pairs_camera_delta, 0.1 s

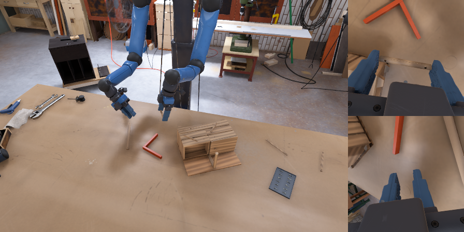R -249 -6 1228, 60 73 32, -76 40 50, 24. L -60 -13 1132, -23 79 57, -29 -61 73, 82. Base. Camera 948, -1 -75 -67

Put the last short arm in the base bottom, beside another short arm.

R: position x=+5 y=+18 z=+18 rotation rx=+2.5 ry=-4.7 rz=+7.5 | L: position x=+38 y=+10 z=-7 rotation rx=+1.9 ry=-4.4 rz=-7.9 grip=-6 | base forward=+0 left=+0 turn_left=+0.0
